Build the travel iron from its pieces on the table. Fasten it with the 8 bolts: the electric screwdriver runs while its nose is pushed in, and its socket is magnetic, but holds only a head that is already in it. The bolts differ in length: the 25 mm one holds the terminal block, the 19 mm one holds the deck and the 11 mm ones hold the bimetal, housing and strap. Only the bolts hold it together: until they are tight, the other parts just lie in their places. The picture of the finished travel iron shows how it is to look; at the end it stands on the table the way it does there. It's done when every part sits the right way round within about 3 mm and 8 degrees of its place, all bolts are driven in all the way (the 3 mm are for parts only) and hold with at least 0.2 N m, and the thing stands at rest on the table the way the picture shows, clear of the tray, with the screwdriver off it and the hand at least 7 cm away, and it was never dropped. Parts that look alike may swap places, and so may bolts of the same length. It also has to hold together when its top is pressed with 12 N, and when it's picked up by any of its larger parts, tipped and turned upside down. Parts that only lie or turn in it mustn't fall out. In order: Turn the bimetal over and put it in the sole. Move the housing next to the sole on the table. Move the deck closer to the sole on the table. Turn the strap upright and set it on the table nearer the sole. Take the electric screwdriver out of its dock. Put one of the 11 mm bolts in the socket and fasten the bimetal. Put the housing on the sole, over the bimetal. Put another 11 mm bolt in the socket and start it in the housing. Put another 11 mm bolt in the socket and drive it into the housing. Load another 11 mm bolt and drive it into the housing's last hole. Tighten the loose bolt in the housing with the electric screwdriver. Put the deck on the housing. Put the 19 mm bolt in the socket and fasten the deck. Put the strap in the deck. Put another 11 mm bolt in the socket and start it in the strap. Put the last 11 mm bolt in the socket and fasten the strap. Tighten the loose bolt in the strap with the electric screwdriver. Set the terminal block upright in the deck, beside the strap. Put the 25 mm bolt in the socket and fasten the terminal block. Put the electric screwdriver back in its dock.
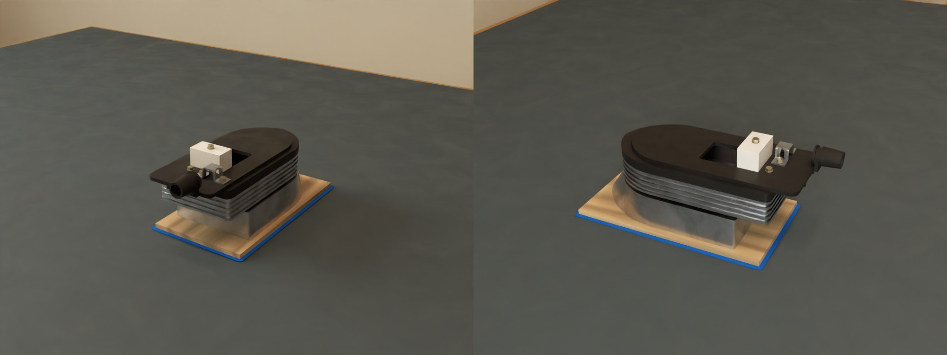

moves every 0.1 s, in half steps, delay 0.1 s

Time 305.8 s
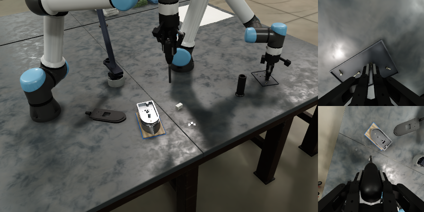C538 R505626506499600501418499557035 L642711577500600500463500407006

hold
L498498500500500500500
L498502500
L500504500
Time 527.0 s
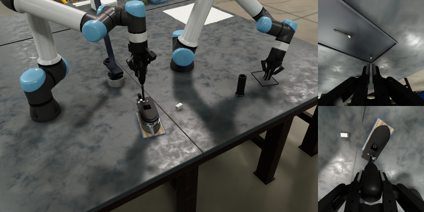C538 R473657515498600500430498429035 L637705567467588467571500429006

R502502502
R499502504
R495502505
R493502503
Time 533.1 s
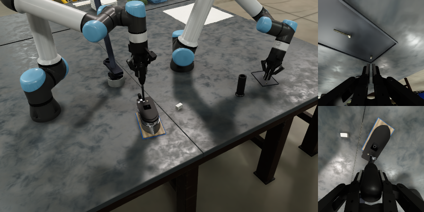C538 R473657515498600499430498429035 L637705567467588467571500429006

hold
hold
hold
hold
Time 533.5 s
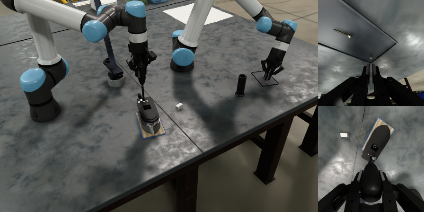C538 R473657515498600499430498429035 L637705567467588467571500429006

hold
hold
hold
hold
hold
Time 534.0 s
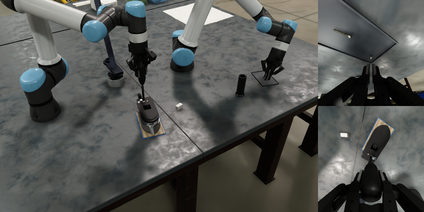C538 R473657515498600499430498429035 L637705567467588467571500429006

hold
hold
hold
hold
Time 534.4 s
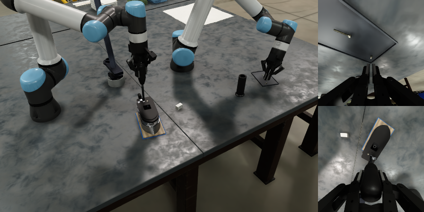C538 R473657515498600499430498429035 L637705567467588467571500429006

hold
hold
hold
hold
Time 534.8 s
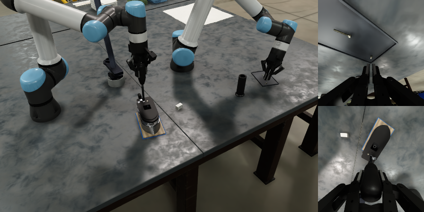C538 R473657515498600499430498429035 L637705567467588467571500429006

hold
hold
hold
hold
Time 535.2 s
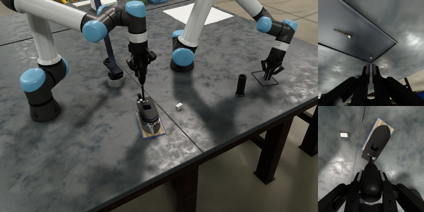C538 R473657515498600499430498429035 L637705567467588467571500429006

hold
hold
hold
hold
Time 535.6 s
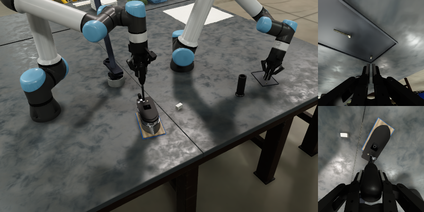C538 R473657515498600499430498429035 L637705567467588467571500429006

hold
hold
hold
hold
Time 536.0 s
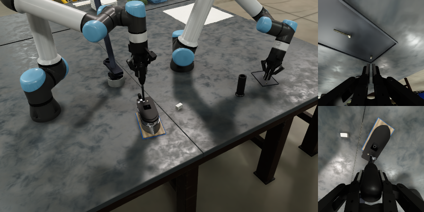C538 R473657515498600499430498429035 L637705567467588467571500429006

hold
hold
hold
hold
